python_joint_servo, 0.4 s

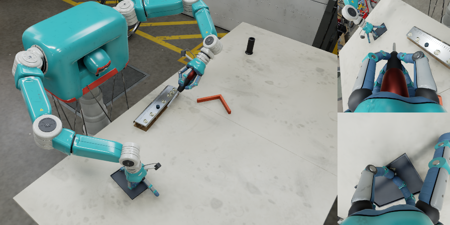R joints 69 42 -74 65 -91 71 -55, 564 -232 1, 0 14 -99, 0 -99 -14, 2, tips 0 -8 111, 96 0 109, 0 7 109, -96 0 109. L joints 89 65 -91 89 -25 57 -163, 488 156 222, -13 -78 -62, -99 6 13, 22, tips 0 19 121, 17 0 122, 0 -17 121, -18 0 121. Torso joints 395. Base. Camera 1098 -713 1091, -45 56 -70, 78 63 0
right.servo_j([1.204, 0.725, -1.291, 1.134, -1.590, 1.234, -0.963])
right.gripper.move(0.002)
right.move_thumb(0.000, -0.008, 0.111)
right.move_index(0.096, 0.000, 0.109)
right.move_middle(0.000, 0.007, 0.109)
right.move_ring(-0.096, 0.000, 0.109)
left.servo_j([1.560, 1.138, -1.586, 1.561, -0.440, 0.994, -2.846])
left.gripper.move(0.022)
left.move_thumb(0.000, 0.019, 0.121)
left.move_index(0.017, 0.000, 0.122)
left.move_middle(0.000, -0.017, 0.121)
left.move_ring(-0.018, 0.000, 0.121)
torso.move(0.395)
base.move(0.000, 0.000, 0.000)

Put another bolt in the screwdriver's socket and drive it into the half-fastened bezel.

right.servo_j([1.206, 0.705, -1.295, 1.074, -1.587, 1.239, -1.012])
right.gripper.move(0.006)
right.move_thumb(0.000, -0.009, 0.111)
right.move_index(0.097, 0.000, 0.109)
right.move_middle(0.000, 0.011, 0.114)
right.move_ring(-0.097, 0.000, 0.108)
left.servo_j([1.562, 1.136, -1.586, 1.558, -0.440, 0.996, -2.844])
left.gripper.move(0.008)
left.move_thumb(-0.001, -0.003, 0.108)
left.move_index(-0.013, 0.007, 0.101)
left.move_middle(-0.004, 0.011, 0.101)
left.move_ring(0.015, 0.006, 0.097)
